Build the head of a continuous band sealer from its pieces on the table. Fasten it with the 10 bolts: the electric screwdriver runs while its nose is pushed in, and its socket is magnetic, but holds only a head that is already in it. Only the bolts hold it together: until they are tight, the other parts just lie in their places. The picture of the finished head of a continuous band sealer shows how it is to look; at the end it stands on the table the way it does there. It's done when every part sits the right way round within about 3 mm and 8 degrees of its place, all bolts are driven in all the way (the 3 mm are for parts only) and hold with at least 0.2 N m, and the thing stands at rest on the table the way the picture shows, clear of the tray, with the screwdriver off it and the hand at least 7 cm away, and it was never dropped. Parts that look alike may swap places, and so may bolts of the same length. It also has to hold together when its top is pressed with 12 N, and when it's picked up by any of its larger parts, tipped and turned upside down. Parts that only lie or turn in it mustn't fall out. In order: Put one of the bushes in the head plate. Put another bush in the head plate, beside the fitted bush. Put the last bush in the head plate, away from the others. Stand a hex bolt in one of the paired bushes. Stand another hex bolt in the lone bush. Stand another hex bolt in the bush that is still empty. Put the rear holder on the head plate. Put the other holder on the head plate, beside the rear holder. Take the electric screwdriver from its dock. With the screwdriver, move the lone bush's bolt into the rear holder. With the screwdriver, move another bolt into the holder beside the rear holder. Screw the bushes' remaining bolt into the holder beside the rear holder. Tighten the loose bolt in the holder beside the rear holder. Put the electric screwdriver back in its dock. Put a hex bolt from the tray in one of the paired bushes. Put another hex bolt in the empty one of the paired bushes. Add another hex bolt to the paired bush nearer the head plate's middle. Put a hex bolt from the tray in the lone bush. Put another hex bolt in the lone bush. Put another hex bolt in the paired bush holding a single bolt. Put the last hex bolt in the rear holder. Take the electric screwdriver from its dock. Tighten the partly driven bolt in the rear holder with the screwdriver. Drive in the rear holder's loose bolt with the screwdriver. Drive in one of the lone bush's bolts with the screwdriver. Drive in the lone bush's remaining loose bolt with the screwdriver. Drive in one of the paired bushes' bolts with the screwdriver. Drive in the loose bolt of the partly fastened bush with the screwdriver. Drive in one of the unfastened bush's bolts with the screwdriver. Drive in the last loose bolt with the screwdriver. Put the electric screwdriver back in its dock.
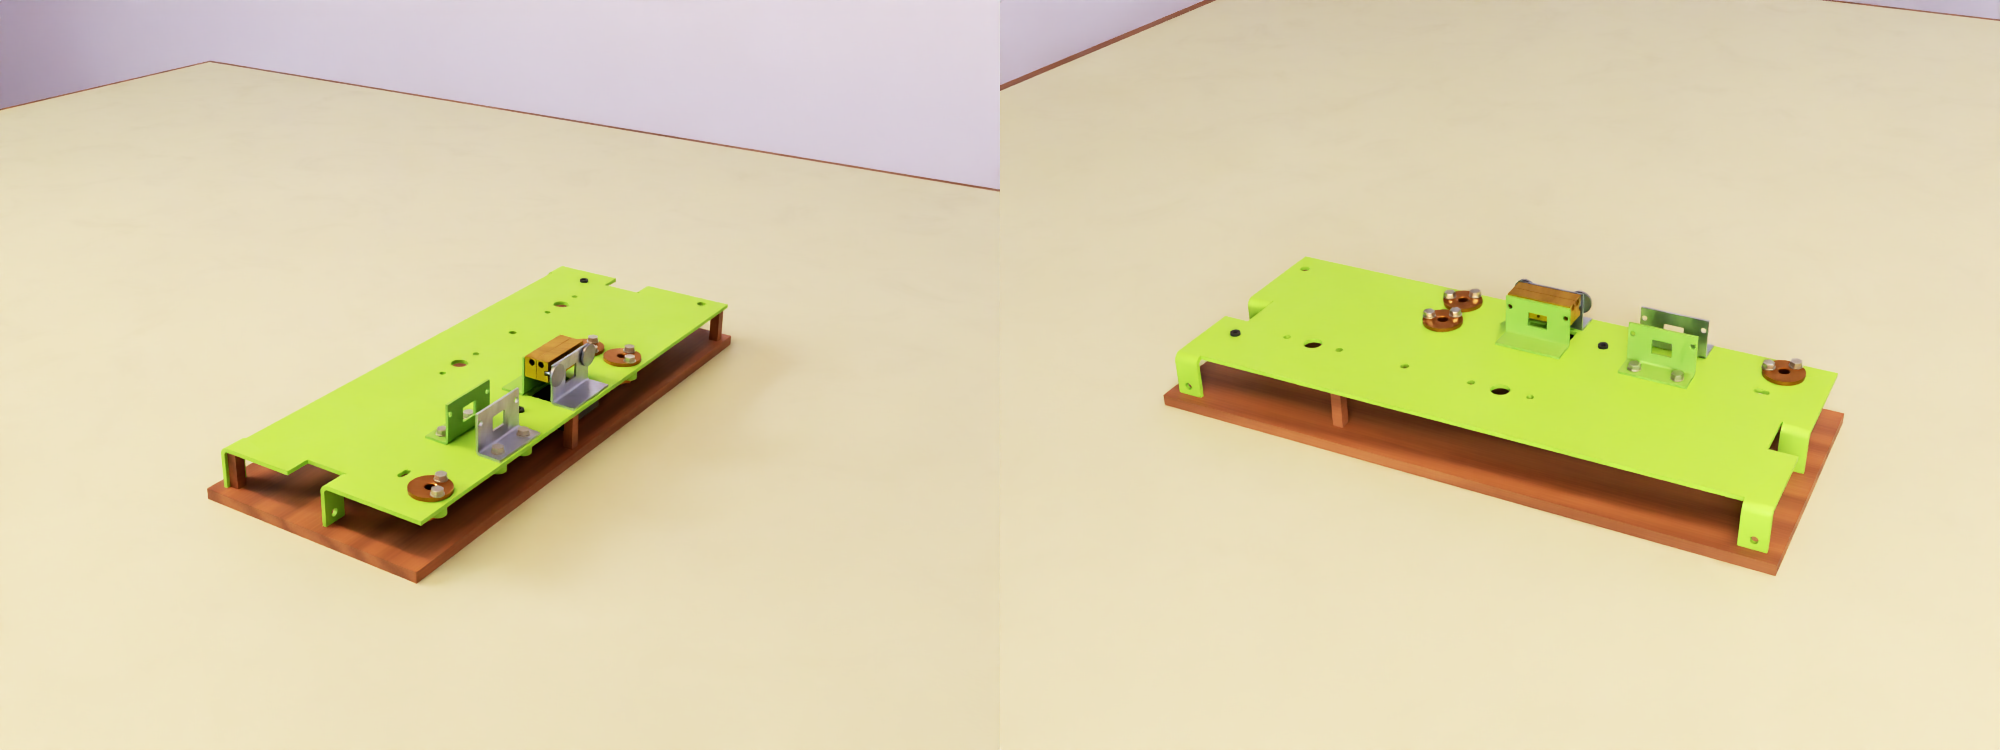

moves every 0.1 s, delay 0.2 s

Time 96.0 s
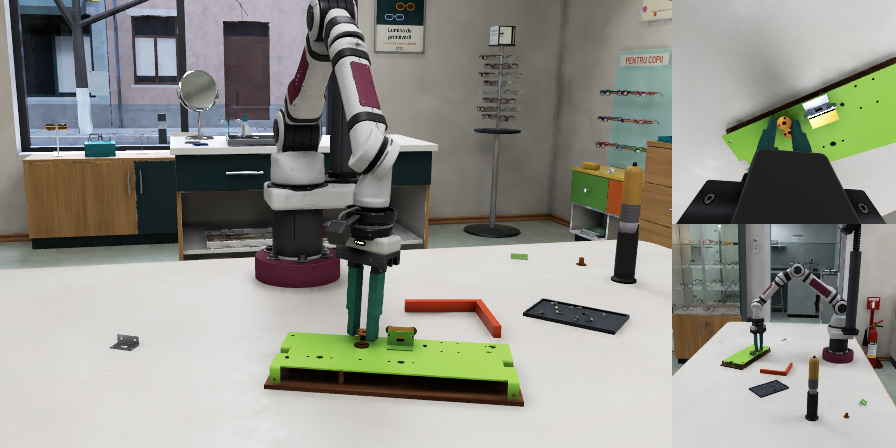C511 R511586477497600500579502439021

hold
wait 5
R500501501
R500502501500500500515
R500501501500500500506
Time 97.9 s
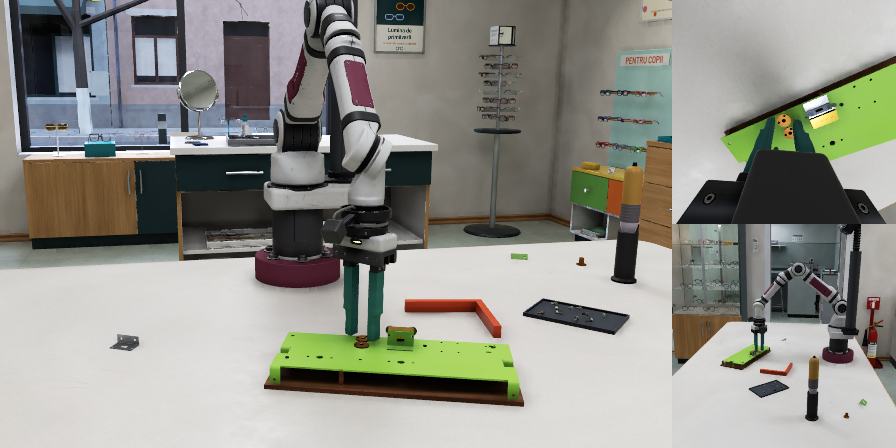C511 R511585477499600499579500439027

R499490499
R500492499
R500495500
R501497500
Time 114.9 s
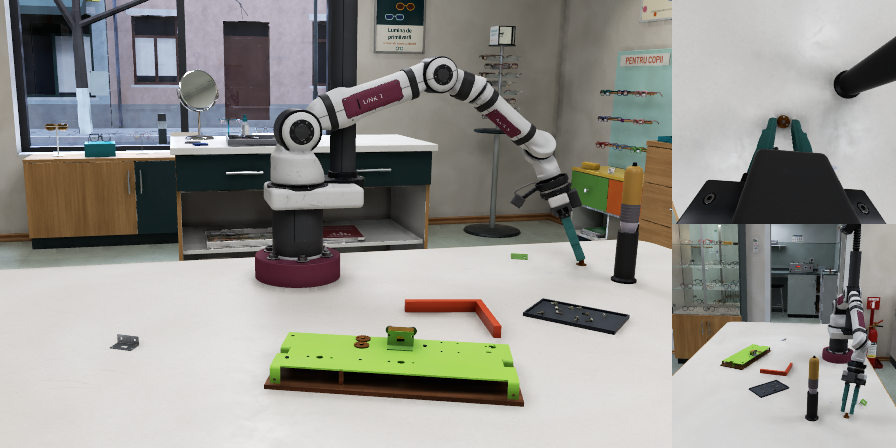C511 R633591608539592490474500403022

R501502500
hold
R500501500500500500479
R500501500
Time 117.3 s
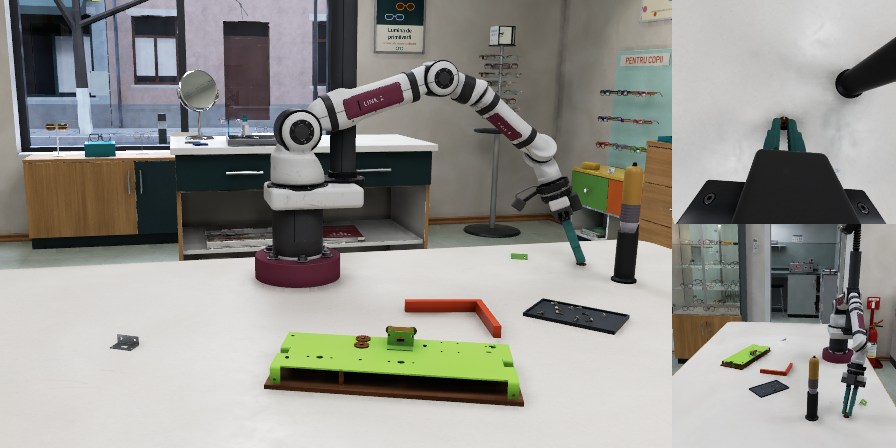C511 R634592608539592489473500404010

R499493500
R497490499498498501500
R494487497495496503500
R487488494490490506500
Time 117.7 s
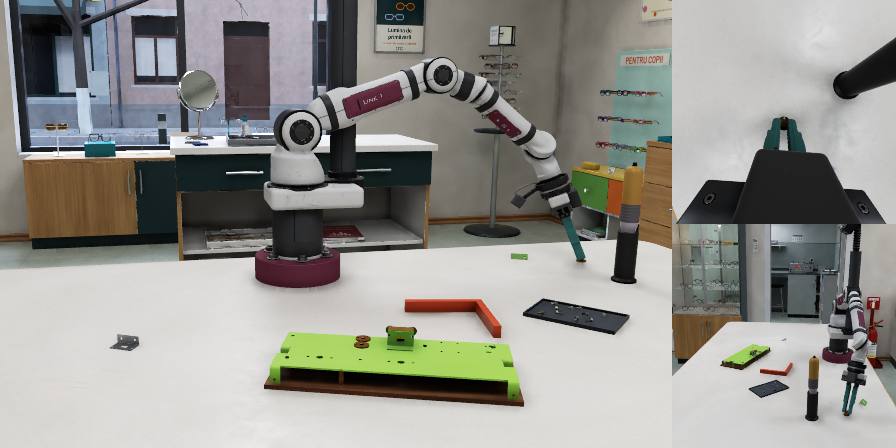C511 R633590608539591489474499403010

R479492490484483509500
R474495488480480512500
R472497486478479514500
R472498486478479515500
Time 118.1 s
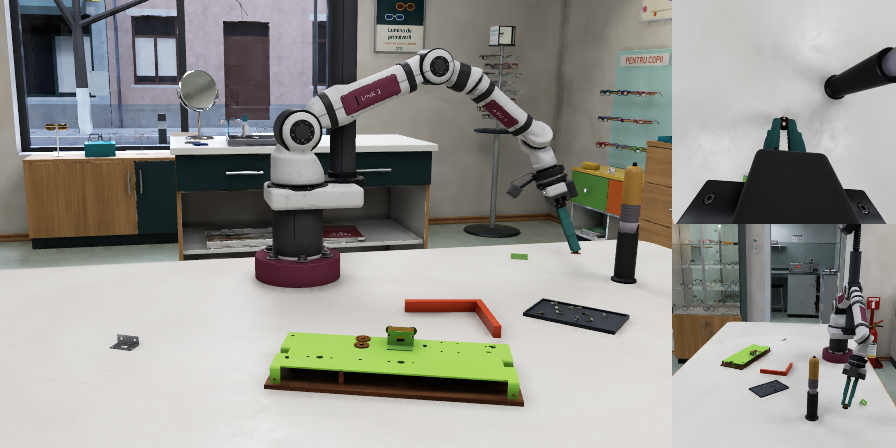C511 R627585605534592480493481402010

R472498486478479516500
R472497487478479516500
R473497486478479517500
R474498486478480518500
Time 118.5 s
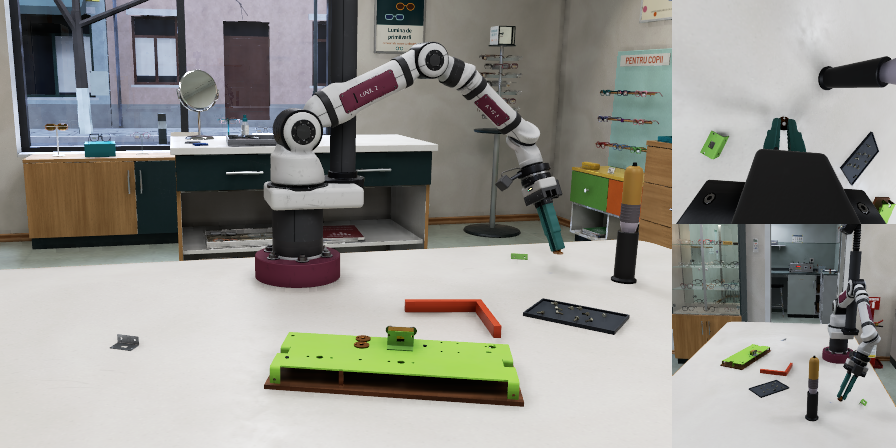C511 R616584599524589461529455415010

R475499486478480519500
R475499487479481519500
R476500487479481519500
R476501488478482520500
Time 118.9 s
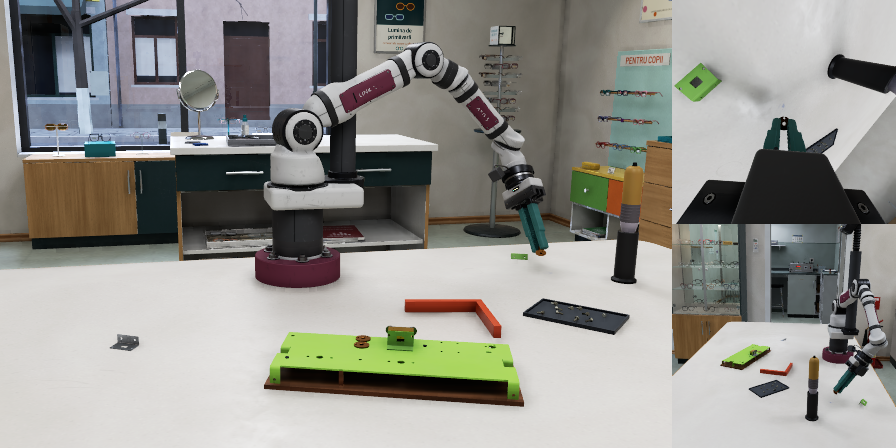C511 R606583595518581444559445440010

R476501488478483520500
R477501489478483520500
R477502489479484521500
R478503489479485521500
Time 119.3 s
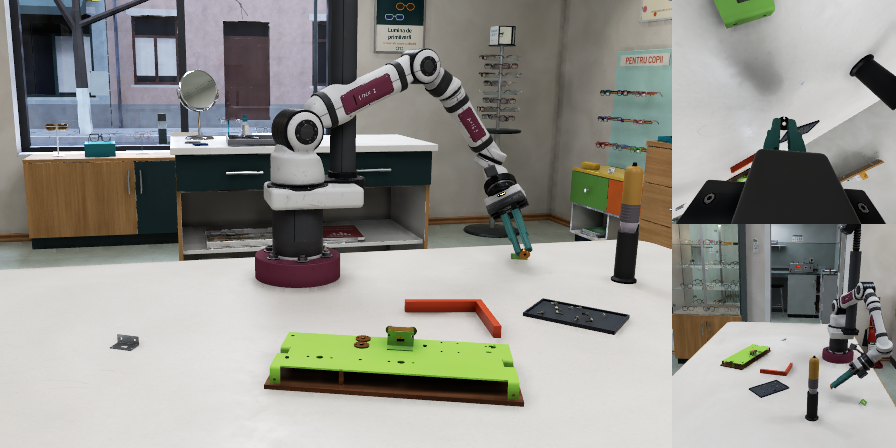C511 R595583589515563424587455480010

R479503490479485520500
R482504492481487518500
R486504493485491514500
R490507495489494510500
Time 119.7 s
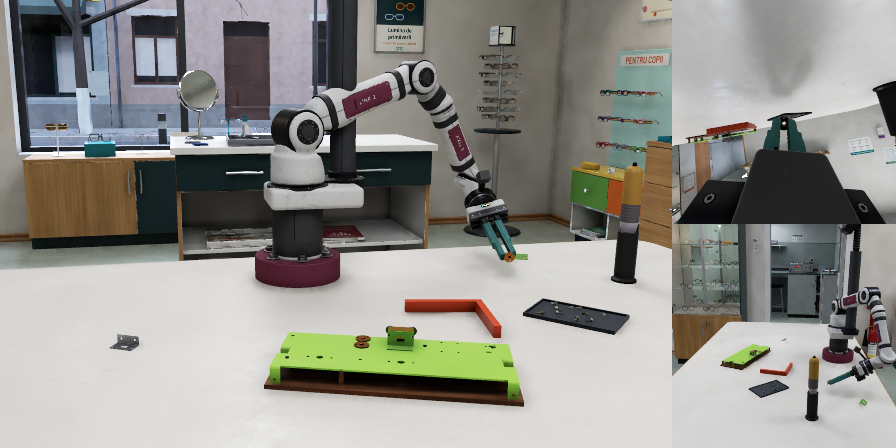C511 R586584585518543411598481511010

R494510497493496507500
R497511499496497505500
R499510500498498503500
R500508501
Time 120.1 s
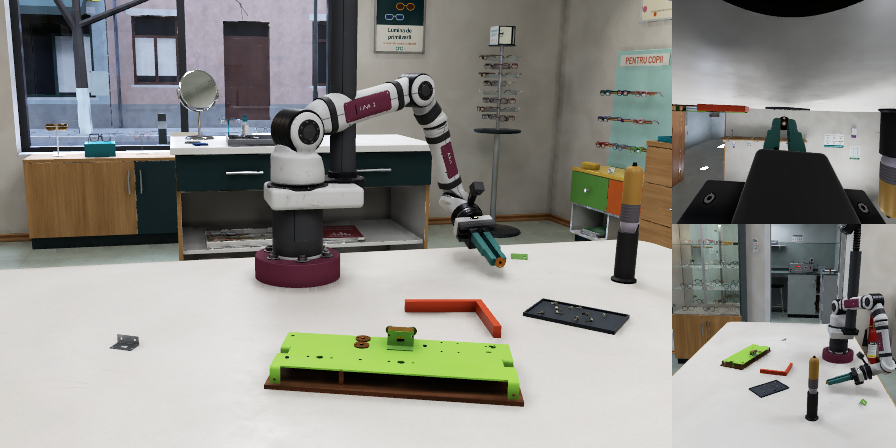C511 R583588583521532408598497521010

R500505501
R499504500
R499503500
R499503500
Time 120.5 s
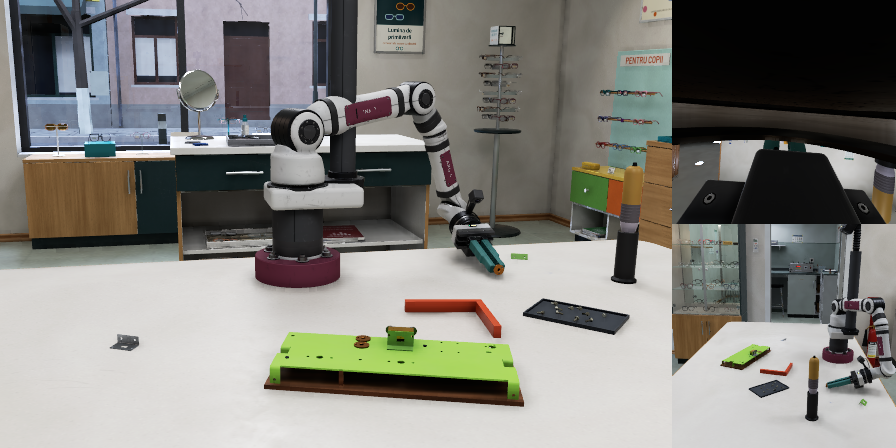C511 R583591583521531407598499522010

R500502499
R500501499499500500500
hold
hold
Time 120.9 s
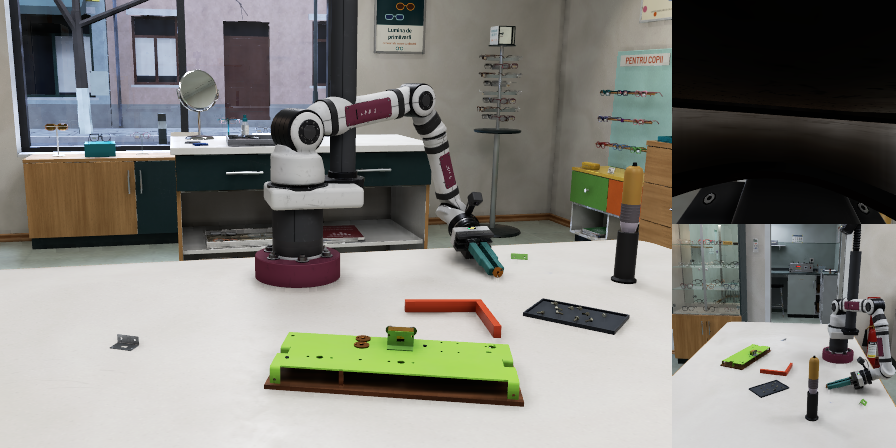C511 R582592583521531408598499522010

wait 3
R500500500500500500514
R500500500500500500512
hold
hold
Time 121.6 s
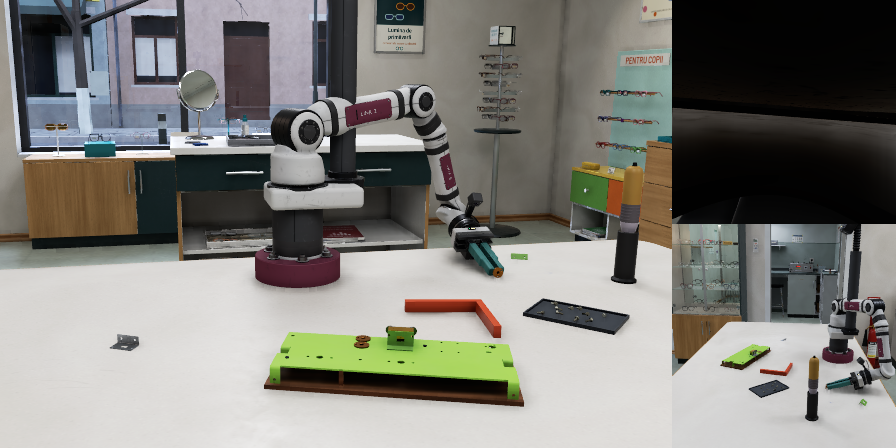C511 R582592583521531407598499522015

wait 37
R500500500500500500519
hold
R500499501
R500498503
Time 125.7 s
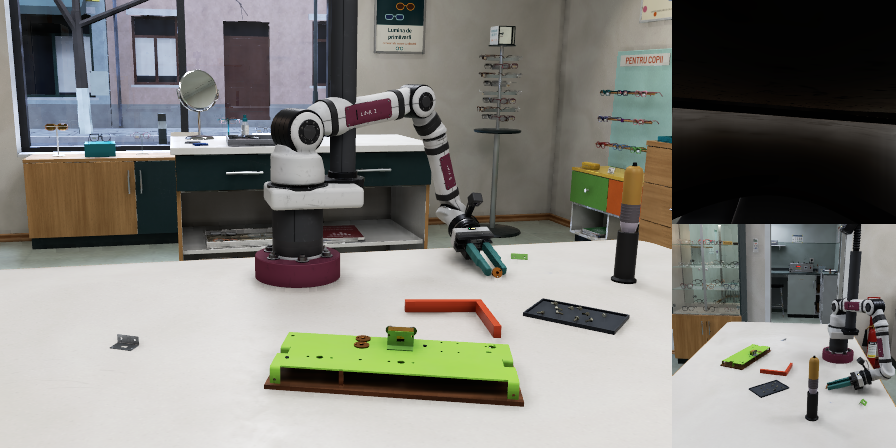C511 R582592583521531407598499522029

R499496504
R499493505501500501500
R498489508502501502500
R497489507507503506500
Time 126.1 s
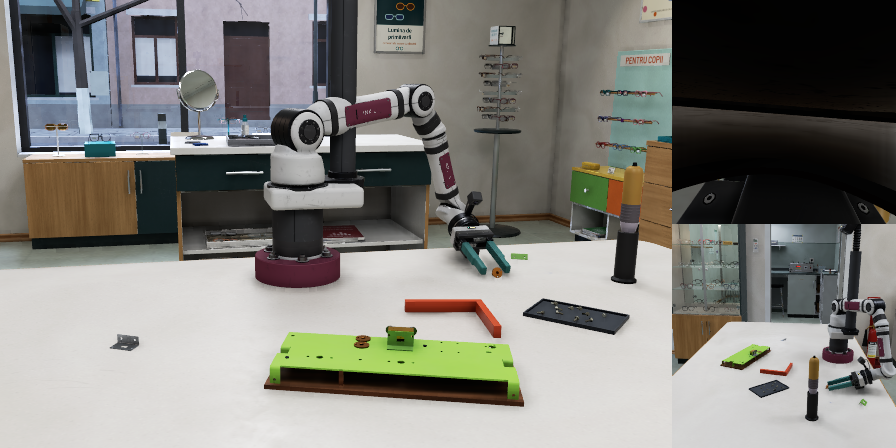C511 R582591584521531407597499522041

R497492503514506512500
R497495499520508515500
R498497497525508516500
R498497496529506515500
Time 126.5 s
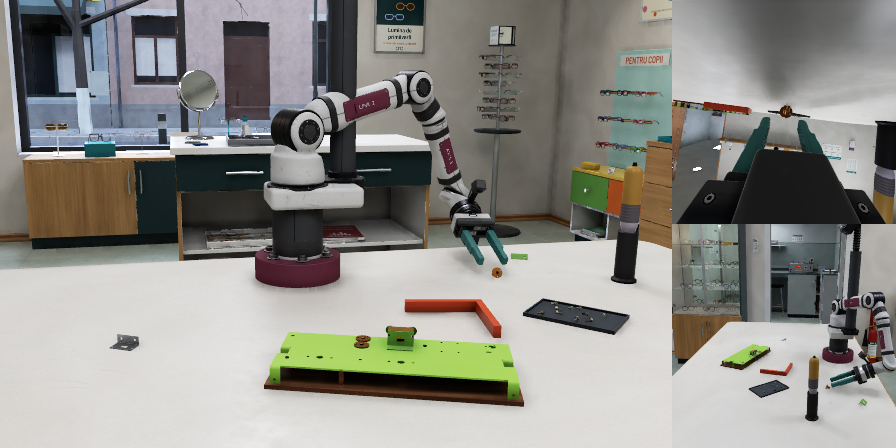C511 R581587586512546412598508517041

R499495497531505512500
R500494497532504508500
R501494496533503505500
R502493497532501500500
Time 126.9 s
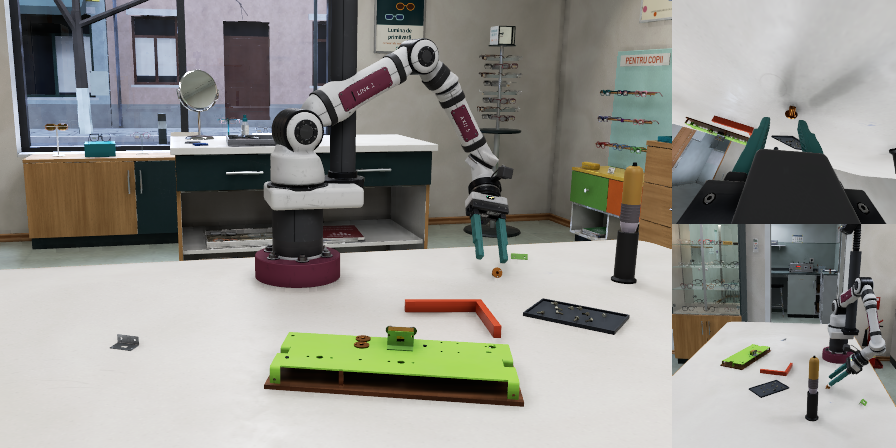C511 R580585585493578438597521516041

R503492498530500496500
R503493498524500493500
R504497497517501493500
R503502497511501495500
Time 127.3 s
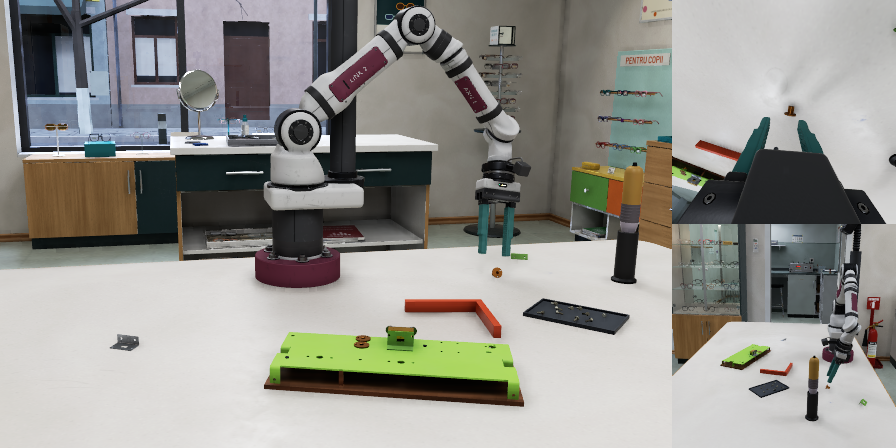C511 R581583584493596473597513522041

R502507498506500497500
R501508499503500498500
R500507500
R500505500
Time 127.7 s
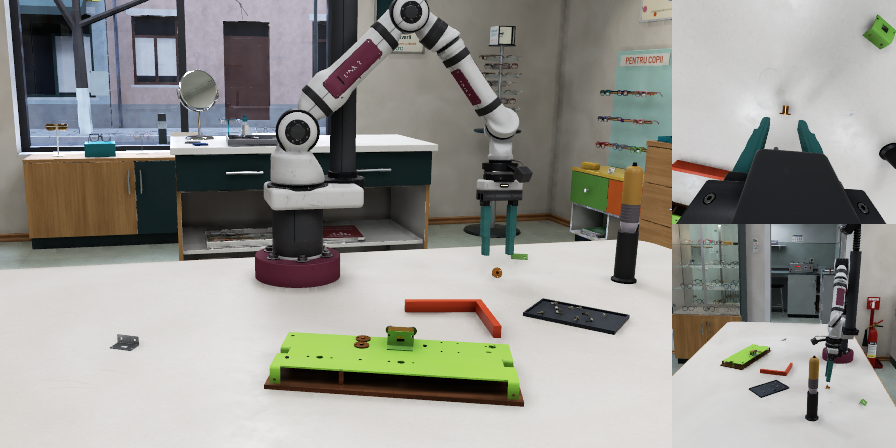C511 R582583583501600491597501523041

hold
hold
hold
hold
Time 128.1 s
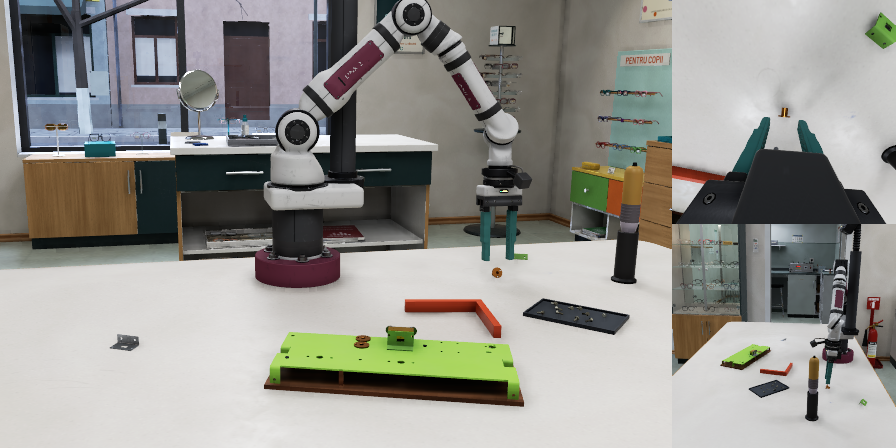C511 R582585583501600492597500523041

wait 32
R499501500500500499492
R499504500
R499507500501500498500
R500508500501500498500
R501508499500500498500
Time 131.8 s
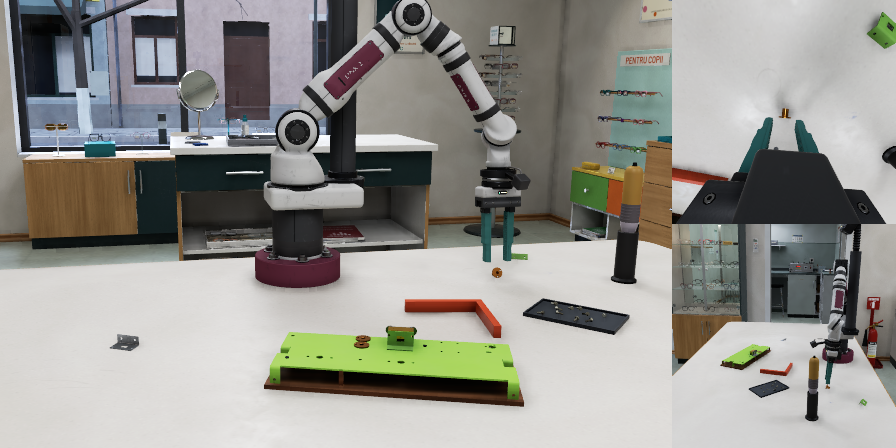C511 R582587583503600493597499522033

R501509499500500498500
R500509500
R500507500
R500505499
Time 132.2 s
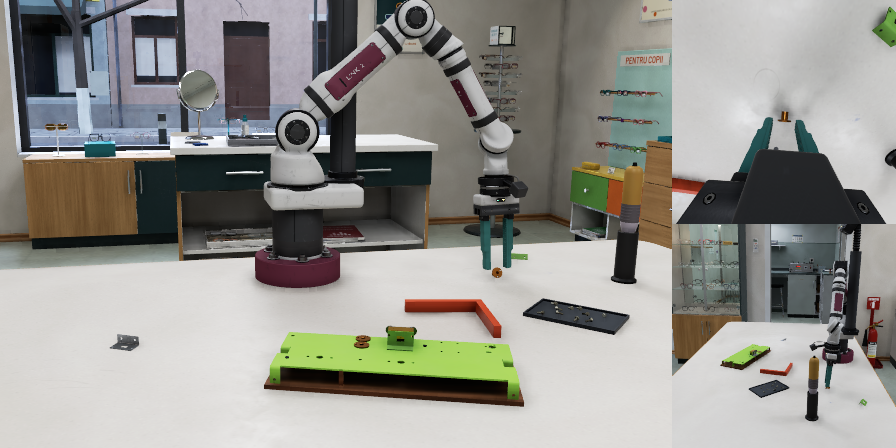C511 R582591583505600493597496522033

R501504499
R501503500
R500502500
hold
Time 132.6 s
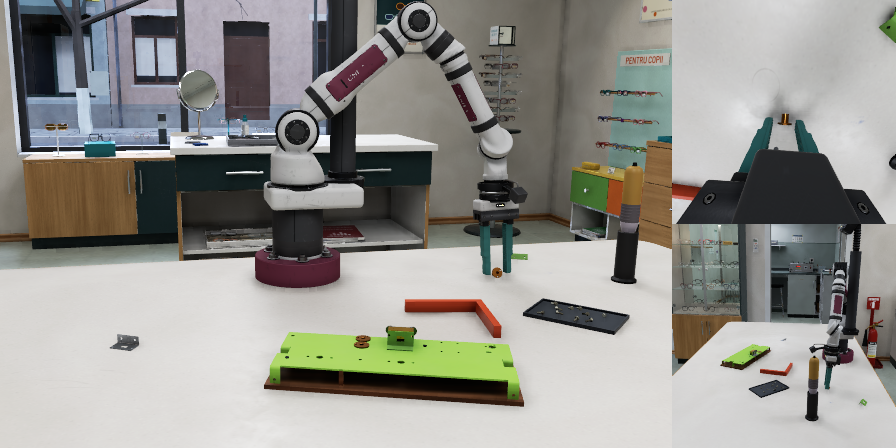C511 R582592582505600493597496522033

hold
R500500500500500500467
hold
hold
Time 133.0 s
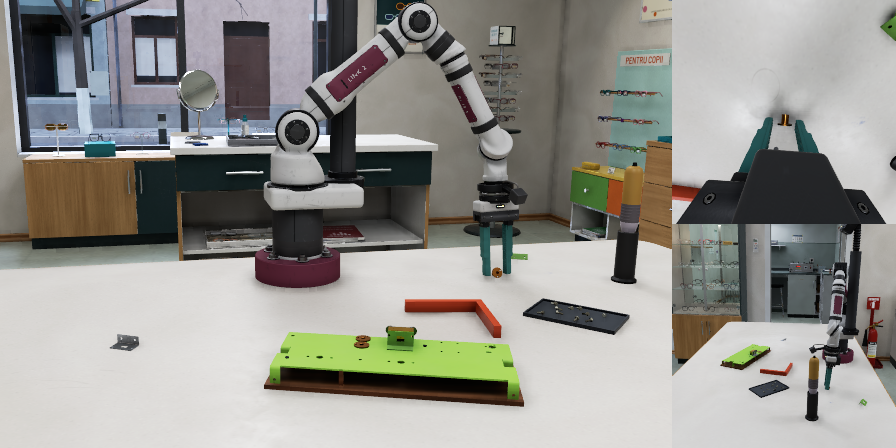C511 R582593582505600493597496522031

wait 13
R500499500
R500497500
R501496501
R501495501500501500500
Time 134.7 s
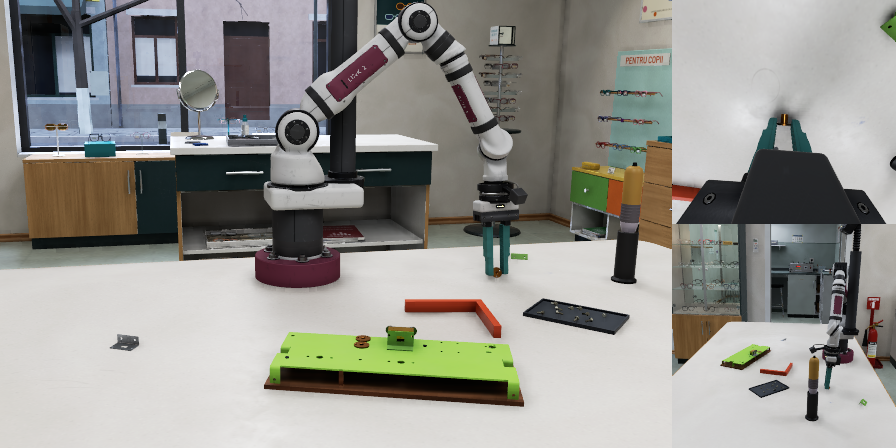C511 R582592582505600493597496522021

R500493500
R499491499501503500500
R498490499502509501500
R498491499503516503500
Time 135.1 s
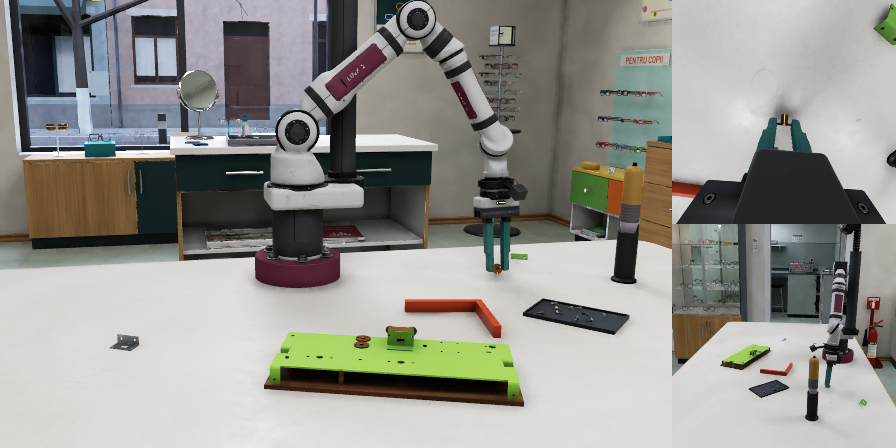C511 R582590583506600493598496522021

R499495500505524504500
R498499500506529505500
R498501499506532505500
R498501500507532506500
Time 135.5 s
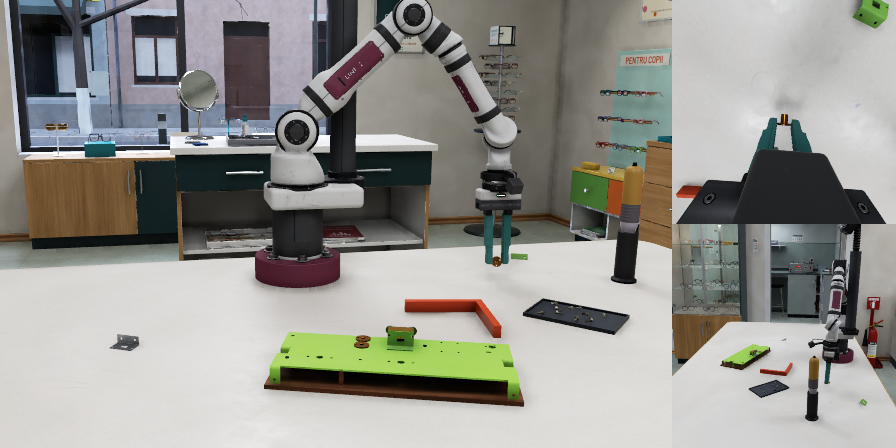C511 R582587582501600497600499500021

R498501500507532506500
R498500501507532507500
R498500501507532507500
R498501501508531508500
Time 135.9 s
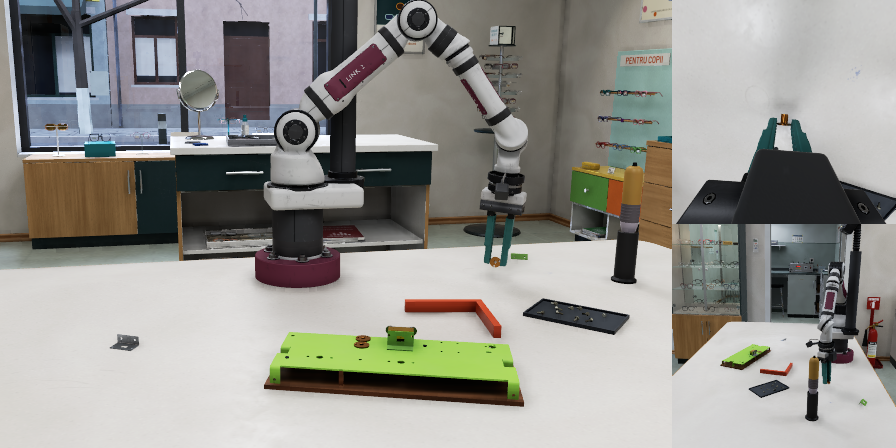C511 R581587582493599509586510450021

R499501500508531509500
R500500501508531510500
R500500501508531510500
R500500501508531510500
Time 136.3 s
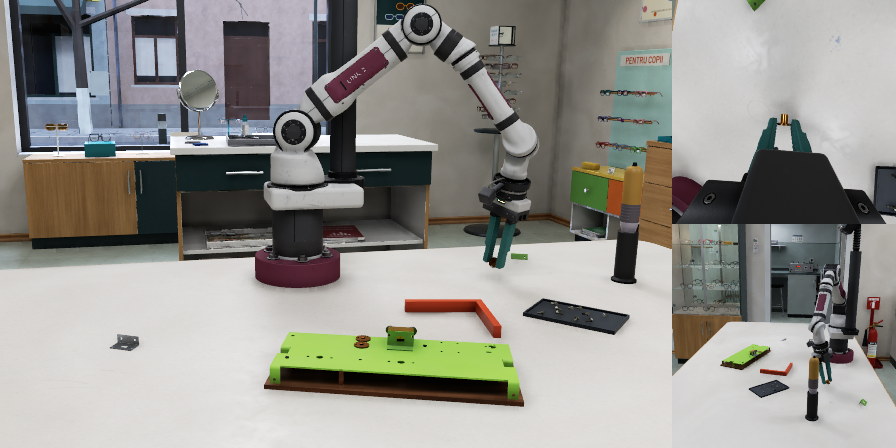C511 R580587582489597522558524423021

R500500501509530511500
R501500501509529512500
R500500501510529513500
R500499501510529514500
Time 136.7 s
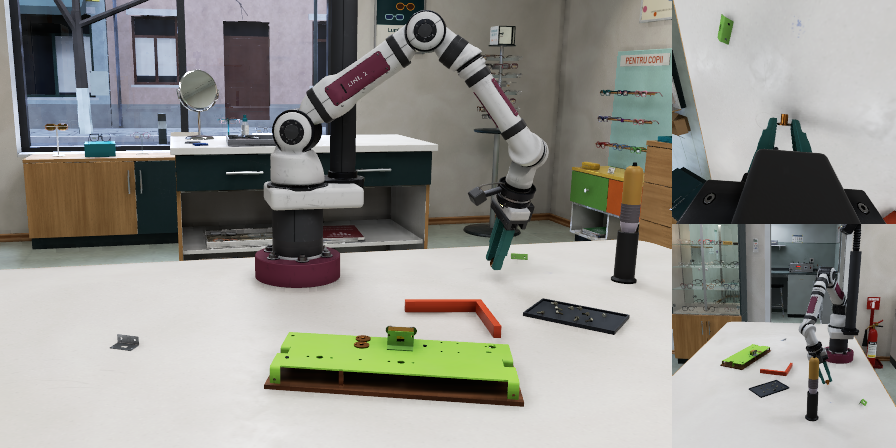C511 R580587583488592538515540410021

R500499500511528514500
R500499500511528514500
R501499501512527515500
R501498502512527516500
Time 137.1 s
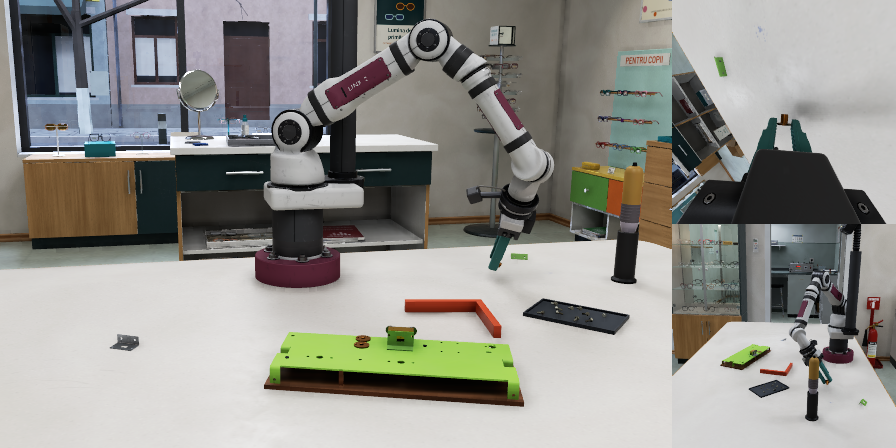C511 R580587583491581558464552422021

R501499501513526517500
R501499500513525517500
R501498500514525517500
R500497500515524518500
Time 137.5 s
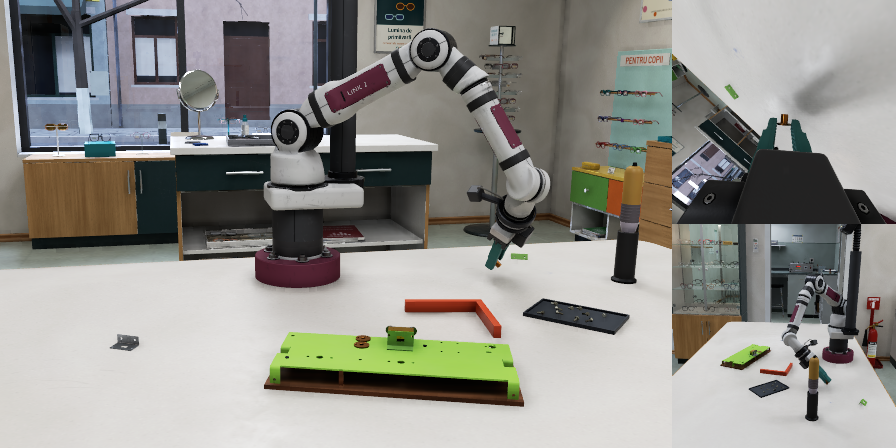C511 R581587583499568573427549453021

R501497499515523518500
R502498499516523518500
R502498500516522519500
R502499500515520518500
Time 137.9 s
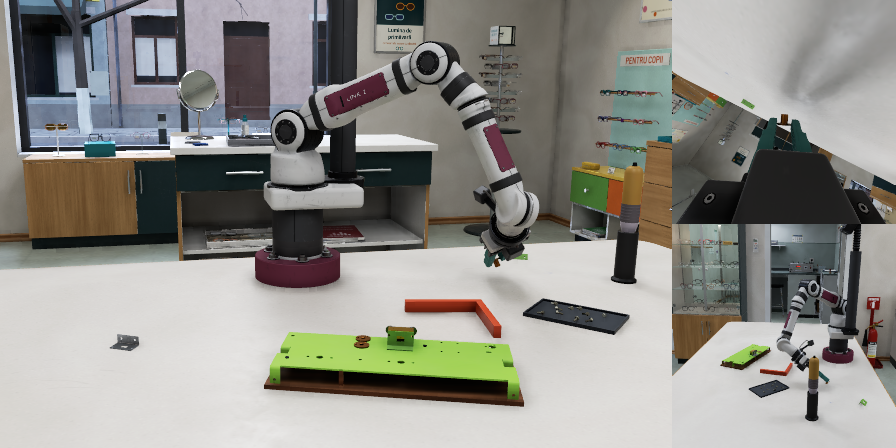C511 R581585583511553584406533491021

R502500499513516514500
R501502499510512510500
R501505499507508508500
R500508500505505506500
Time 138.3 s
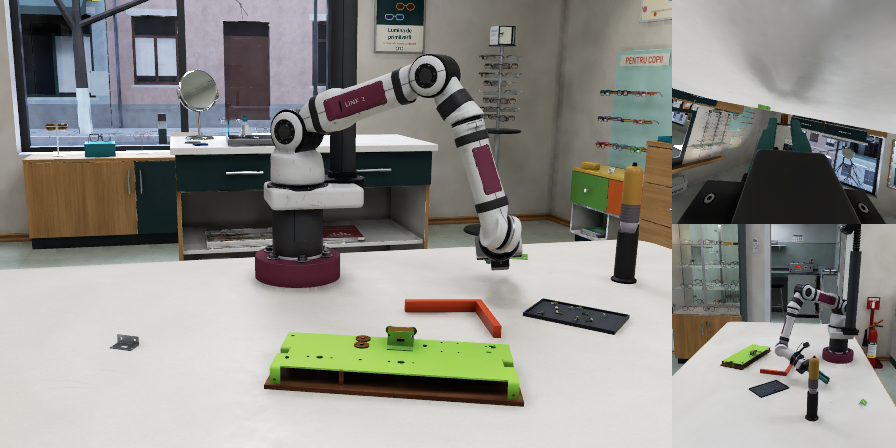C511 R582585583522540589402511519021

R501509501503503503500
R501509501501502501500
R501507500
R500505500500501500500
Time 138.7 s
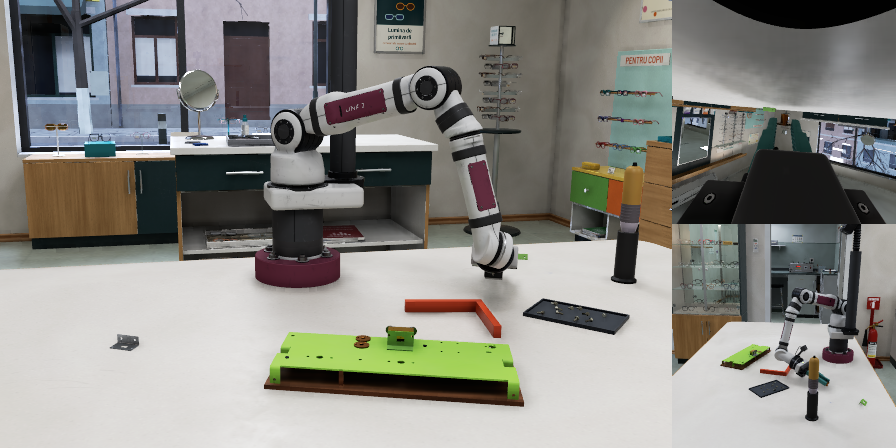C511 R582588583527534590404501528021

R500504500
R500503500
hold
R500501500
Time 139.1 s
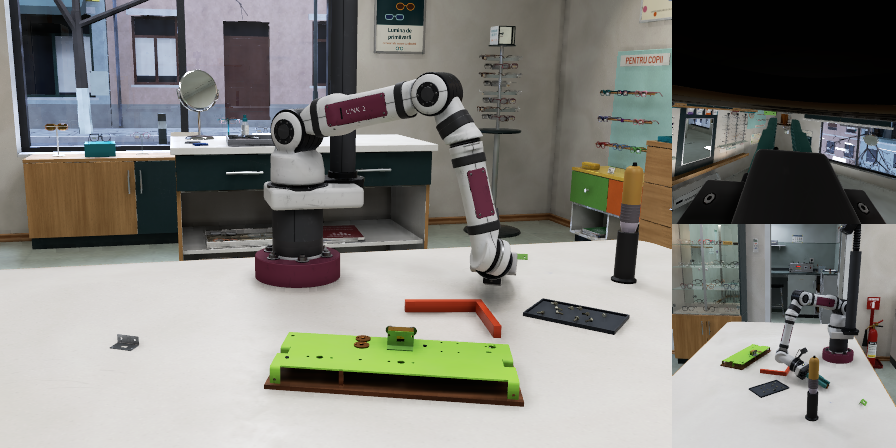C511 R582590583528534590404500529021

hold
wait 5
R500500500500500501515
R500500500500500501512
R500500500500500500500
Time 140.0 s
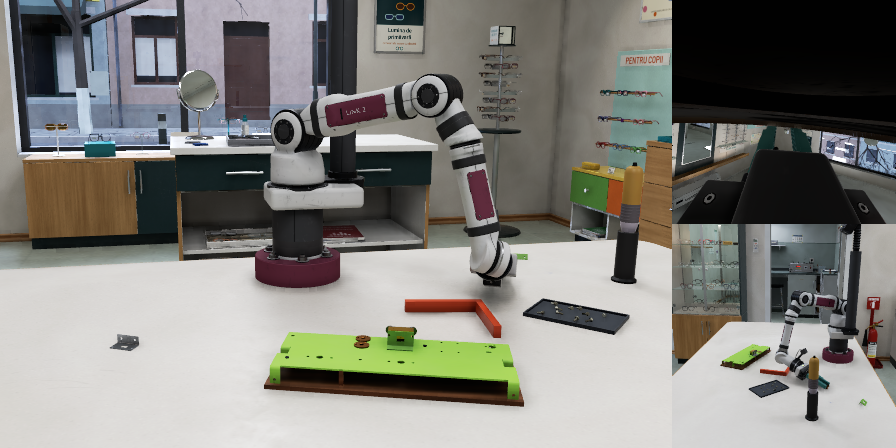C511 R582591583528534590404500529021

hold
hold
hold
hold
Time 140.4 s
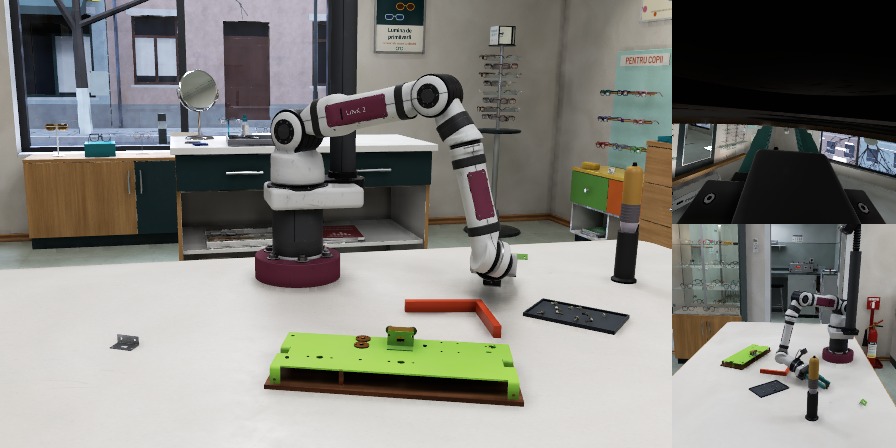C511 R582591583528534590404500529033

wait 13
R500500500500500500508
R500499499
R500498498
R499496497
R498493495499499500500
R497490493498497499500
R496489492495494497500
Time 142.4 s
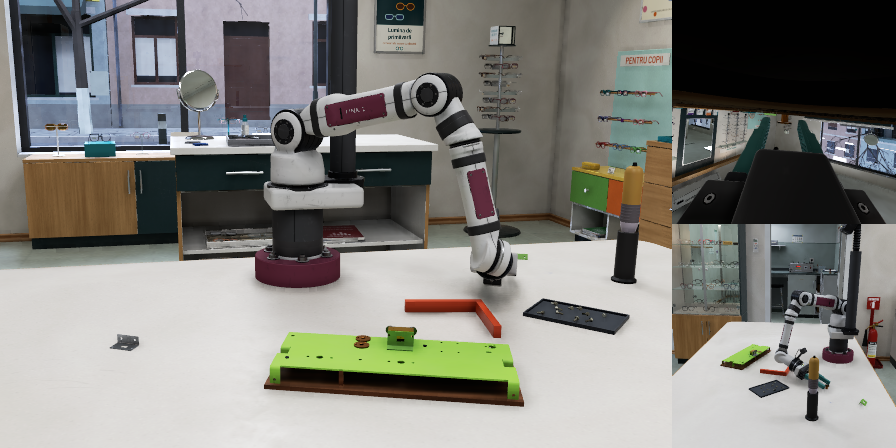C511 R582590582528534590404500529041

R496491494489488495500
R496495497484483492500
R497497501480479490500
R497498503479477490500
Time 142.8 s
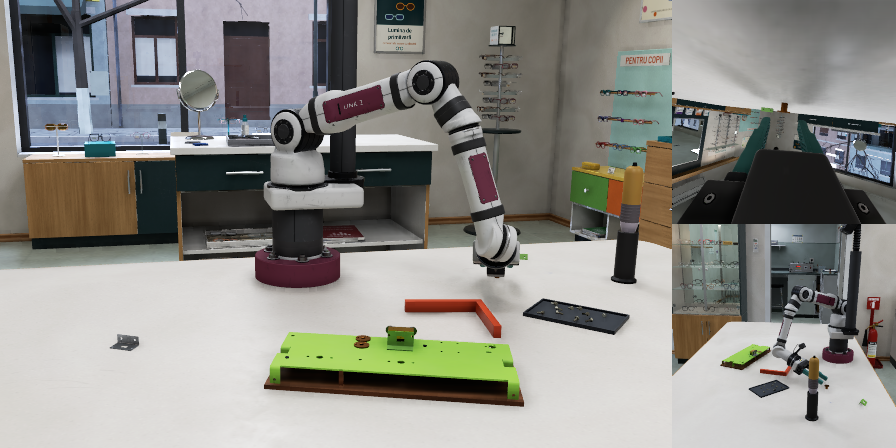C511 R581586579519543588402508517041

R498498502479476490500
R499498501479475490500
R500497502480475489500
R500497502480475489500
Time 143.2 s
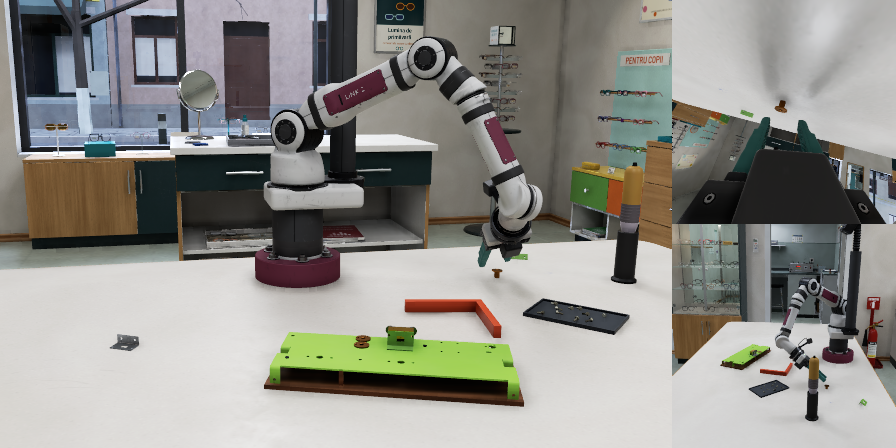C511 R580585580500567575405522480041

R500496501481474489500
R501496501481474489500
R501495501482474489500
R501495501483474490500
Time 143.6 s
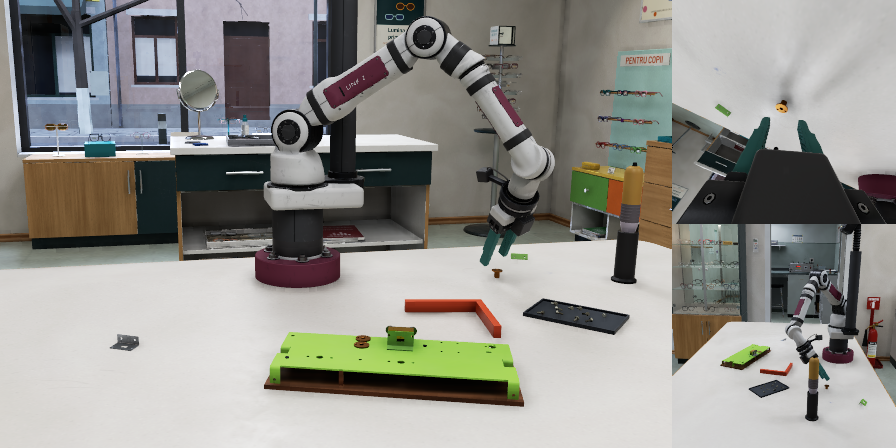C511 R580584580489586550424525440041

R502494502483473490500
R503494502484473489500
R503494502485473490500
R504496502487475491500
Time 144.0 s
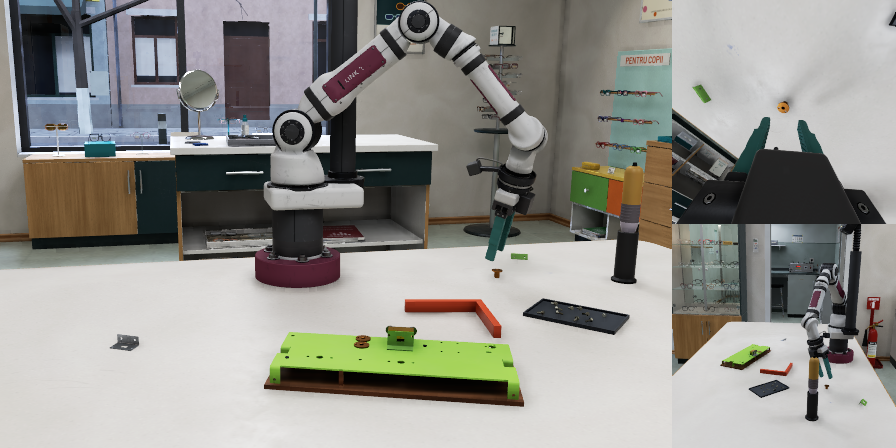C511 R580581581490597523456516412041

R503498502490480493500
R502501502493485495500
R501505501496491497500
R501508501498495498500
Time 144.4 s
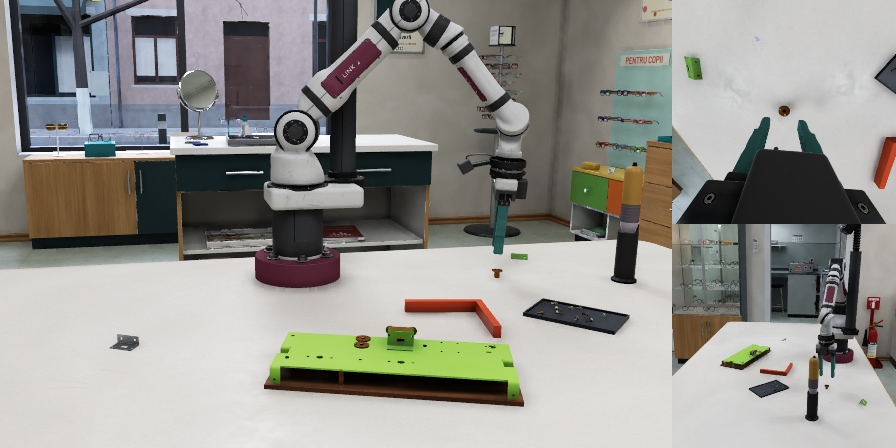C511 R582580582497600504489503401041

R501509501499497499500
R501507500
hold
hold
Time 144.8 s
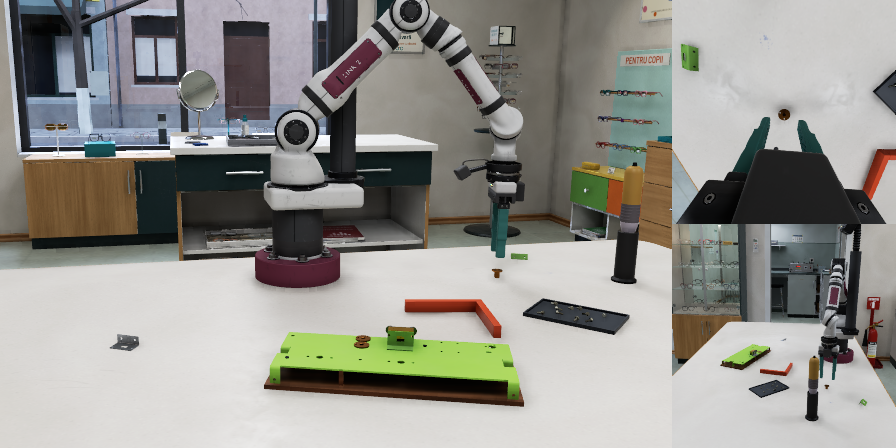C511 R582583582500600500496500400041

hold
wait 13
R500501500499501500492
R500504500499503500500
R500506501500506500500
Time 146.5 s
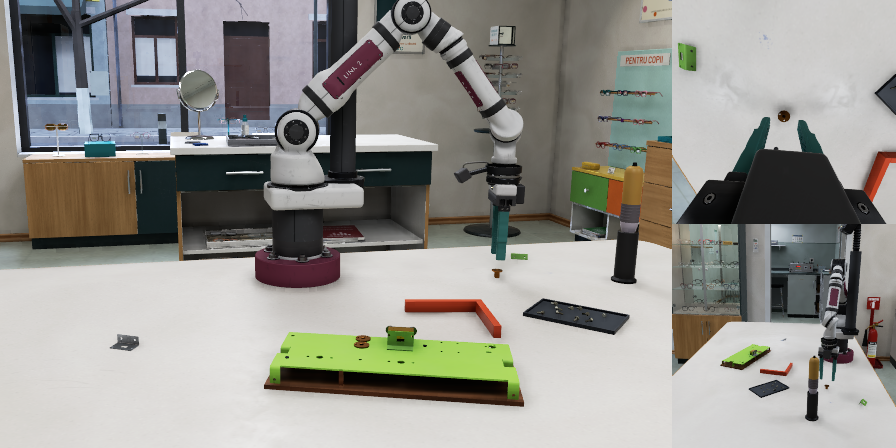C511 R582584582500600500496500400041

R500508500500507500500
R500509500500507499500
R499510500500505499500
R499509500500504500500
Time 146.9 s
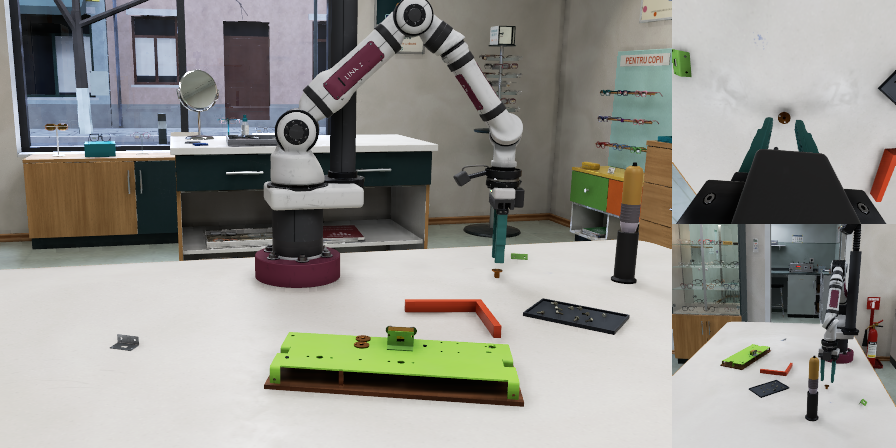C511 R582586582500600500488500401033

R500508500
R501506500
R500505500
R500504500
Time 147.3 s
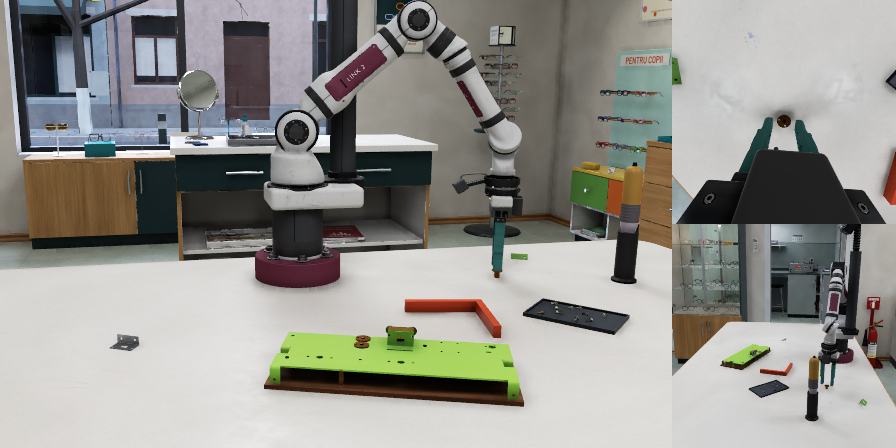C511 R582590582500600500483500401033

R500503500
R500502500
hold
hold
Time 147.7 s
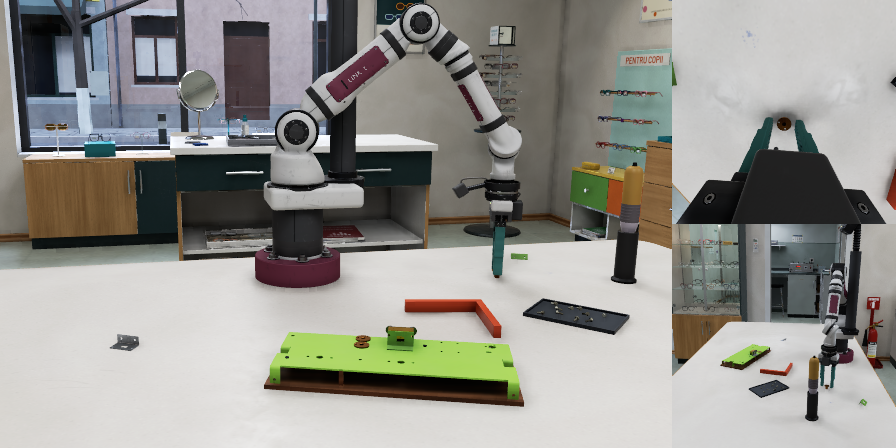C511 R582592582500600500483500401033

R500500500500500500468
hold
hold
hold
hold
